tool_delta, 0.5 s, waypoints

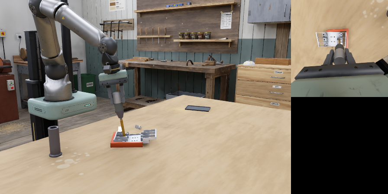R -117 246 1046, 15 99 2, -99 15 -4, 36. Base. Camera 430, 0 22 98, 100 0 0

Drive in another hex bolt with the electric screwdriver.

R500512503508500501464 B500500500
